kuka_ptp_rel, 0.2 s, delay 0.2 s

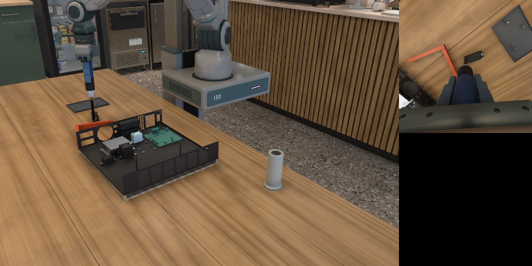R joints 61 41 -61 110 44 56 -21, -71 -453 931, 0 -1 -100, -84 54 0, 32. Torso joints 500. Base. Camera 1146 -868 1304, -72 54 -43, 59 81 0

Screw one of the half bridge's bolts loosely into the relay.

PTP_REL {A1 -0.19, A2 -0.24, A3 0.02, A4 0.74, A5 0.05, A6 -0.51, A7 -0.24}
GRIP(0.4)
